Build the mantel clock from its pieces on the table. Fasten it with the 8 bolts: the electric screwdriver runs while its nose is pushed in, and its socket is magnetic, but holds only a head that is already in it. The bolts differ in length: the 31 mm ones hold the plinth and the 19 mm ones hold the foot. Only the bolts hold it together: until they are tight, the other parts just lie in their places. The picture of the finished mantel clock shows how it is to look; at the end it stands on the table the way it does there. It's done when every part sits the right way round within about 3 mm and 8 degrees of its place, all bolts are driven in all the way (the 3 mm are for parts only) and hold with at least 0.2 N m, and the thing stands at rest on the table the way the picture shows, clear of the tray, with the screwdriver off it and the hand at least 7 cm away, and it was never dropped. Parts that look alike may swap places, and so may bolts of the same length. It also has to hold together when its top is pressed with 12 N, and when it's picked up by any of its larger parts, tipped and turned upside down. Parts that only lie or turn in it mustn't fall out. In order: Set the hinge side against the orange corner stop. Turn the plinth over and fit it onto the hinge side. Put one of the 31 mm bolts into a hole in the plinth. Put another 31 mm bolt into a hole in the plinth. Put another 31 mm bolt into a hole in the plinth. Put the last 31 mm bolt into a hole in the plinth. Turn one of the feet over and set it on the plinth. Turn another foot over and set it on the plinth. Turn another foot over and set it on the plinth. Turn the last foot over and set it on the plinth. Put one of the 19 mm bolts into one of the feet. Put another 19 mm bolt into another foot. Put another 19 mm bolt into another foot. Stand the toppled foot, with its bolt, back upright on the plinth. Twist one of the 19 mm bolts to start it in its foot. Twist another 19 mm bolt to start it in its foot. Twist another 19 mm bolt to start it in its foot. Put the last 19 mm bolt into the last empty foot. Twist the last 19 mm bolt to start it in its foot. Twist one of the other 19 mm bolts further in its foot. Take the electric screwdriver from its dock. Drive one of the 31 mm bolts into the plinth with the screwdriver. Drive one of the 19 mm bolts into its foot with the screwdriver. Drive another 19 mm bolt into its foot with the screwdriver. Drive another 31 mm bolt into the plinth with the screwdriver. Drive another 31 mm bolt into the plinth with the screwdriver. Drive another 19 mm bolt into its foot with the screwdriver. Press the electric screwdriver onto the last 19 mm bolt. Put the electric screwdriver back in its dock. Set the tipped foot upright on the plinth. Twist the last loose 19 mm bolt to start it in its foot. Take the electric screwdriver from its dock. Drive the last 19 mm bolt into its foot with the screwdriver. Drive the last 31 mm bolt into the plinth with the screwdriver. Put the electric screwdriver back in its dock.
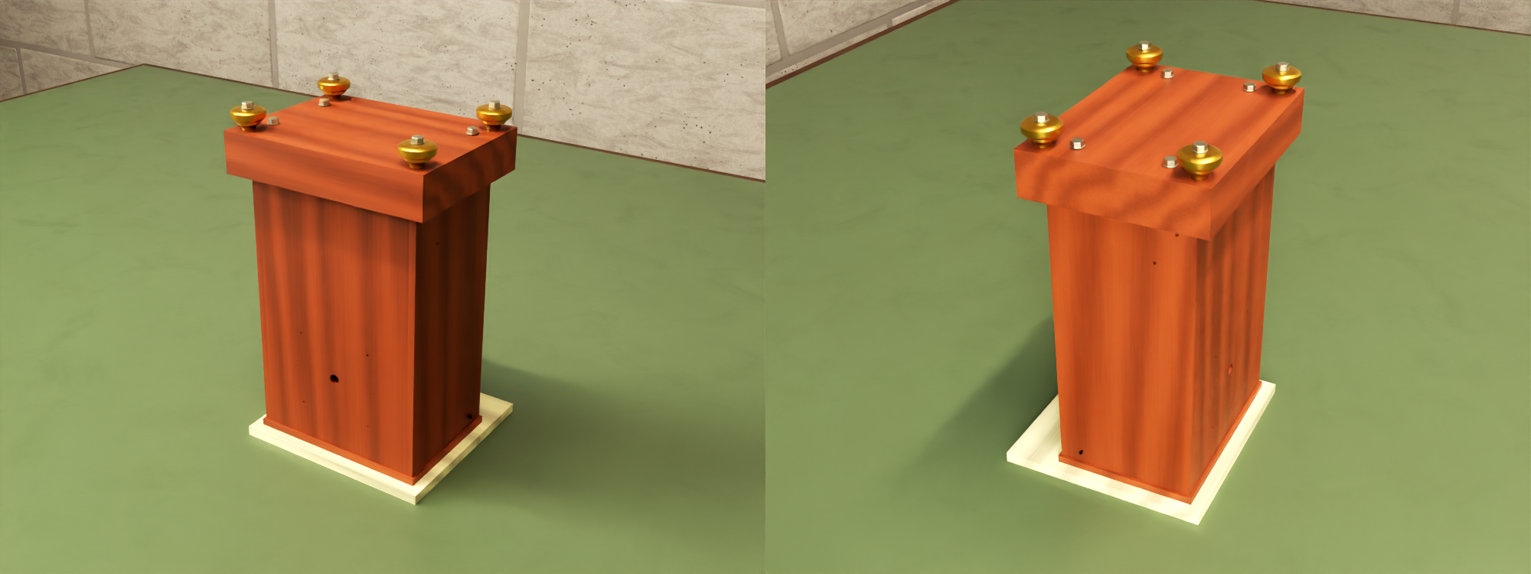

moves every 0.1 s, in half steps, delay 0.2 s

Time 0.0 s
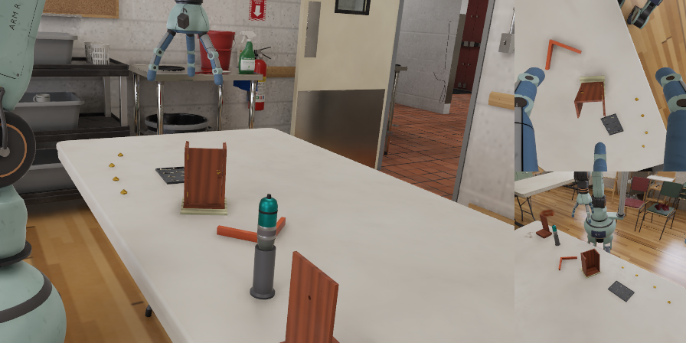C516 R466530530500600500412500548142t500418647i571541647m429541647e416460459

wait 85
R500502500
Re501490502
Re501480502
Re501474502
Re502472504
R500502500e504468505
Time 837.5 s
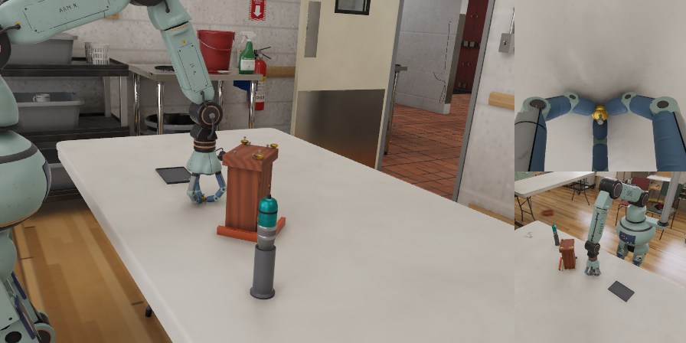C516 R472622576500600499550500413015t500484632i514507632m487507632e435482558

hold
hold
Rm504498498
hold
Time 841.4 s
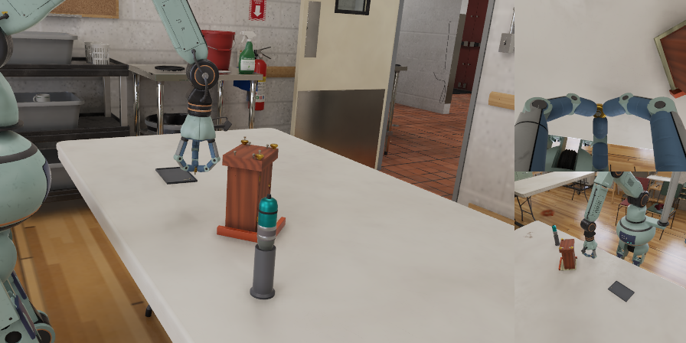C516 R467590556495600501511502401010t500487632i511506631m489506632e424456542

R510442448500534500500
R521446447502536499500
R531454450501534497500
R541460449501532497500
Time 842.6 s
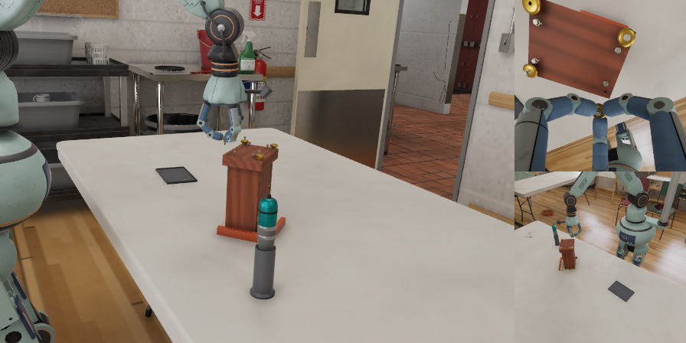C516 R489565526504600508446509416009t500487632i511506631m489506631e419448523

hold
R500500500
hold
R500500500500502500500
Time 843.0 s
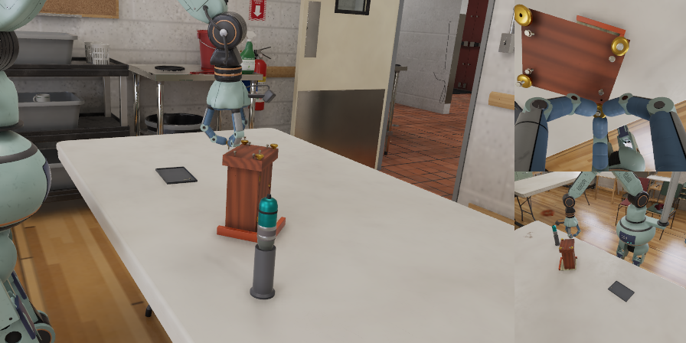C516 R490567525505600508445509417009t500487632i511506631m489506631e420449522

hold
hold
hold
hold
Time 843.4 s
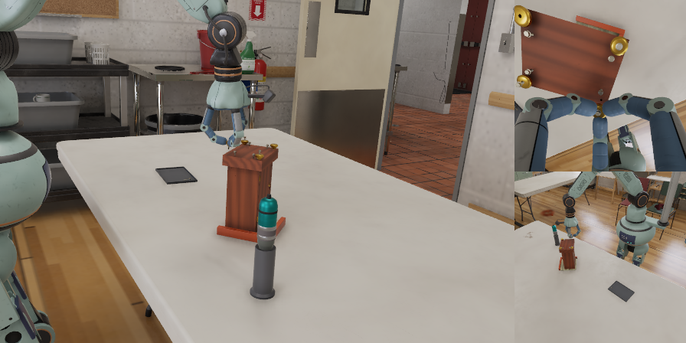C516 R490567525505600508445509417009t500487632i511506631m489506631e420449522

Ri496498497
hold
hold
hold
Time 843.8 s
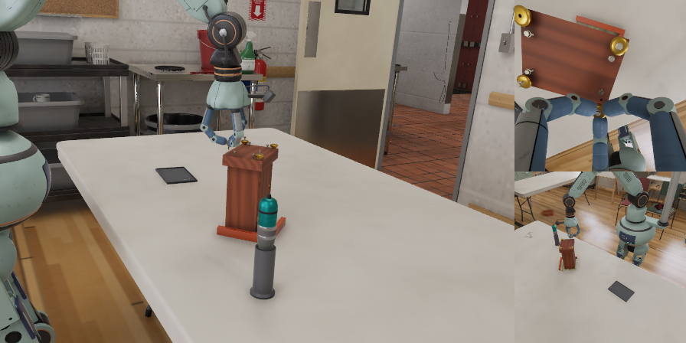C516 R490567525505600508445509417009t500487632i511506631m489506631e420449522

Ri497497497
hold
hold
hold
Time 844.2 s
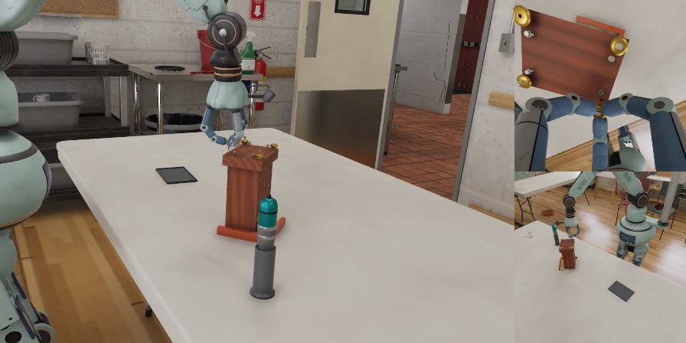C516 R490567525505600508445509417009t500487632i511505631m490506631e420449522

hold
hold
hold
hold
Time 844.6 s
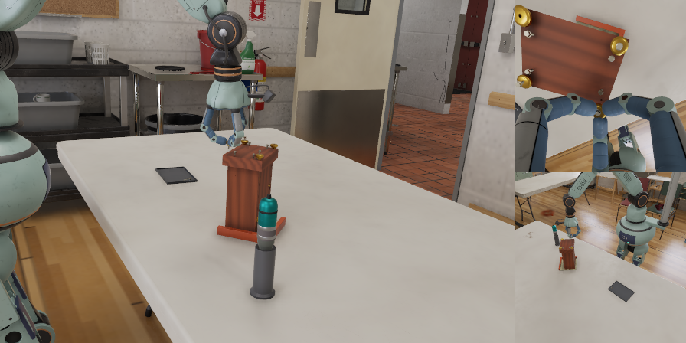C516 R490567525505600508445509417009t500487632i511505631m490506631e420449522

hold
Ri496498498
hold
hold
Rm503497498
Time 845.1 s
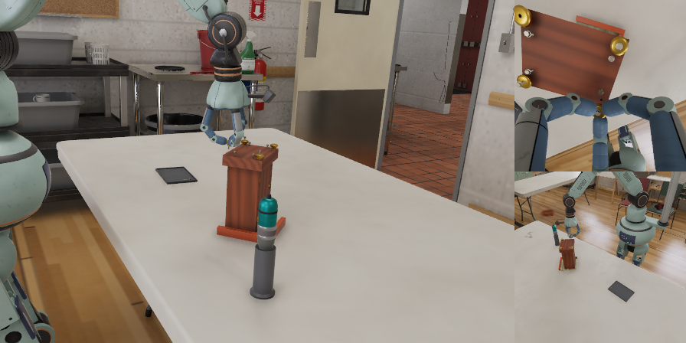C516 R490567525505600508445509417009t500487632i511505631m490506631e420449522

hold
hold
hold
Ri497498498m504498497
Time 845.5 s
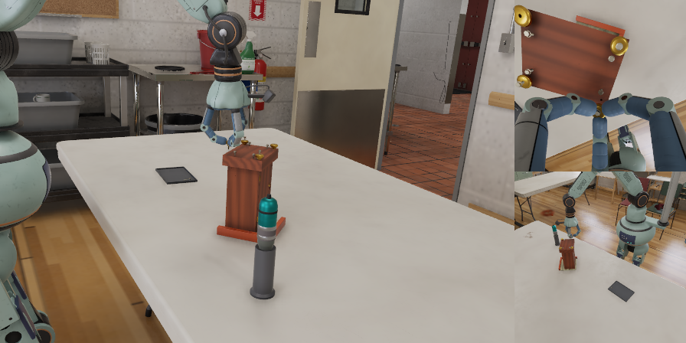C516 R490567525505600508445509417009t500486632i511505631m489505631e420449522

hold
hold
hold
hold
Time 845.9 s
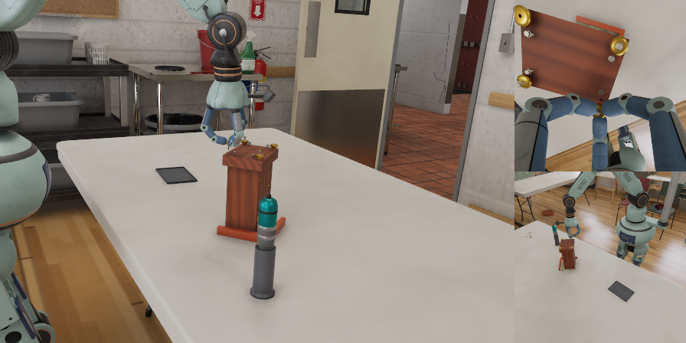C516 R490567525505600508445509417009t500486632i511505631m489505631e420449522

hold
hold
hold
hold
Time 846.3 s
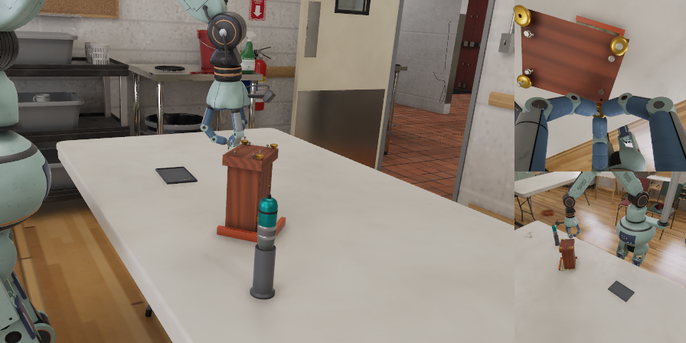C516 R490567525505600508445509417009t500486632i511505631m489505631e420449522

hold
hold
hold
hold
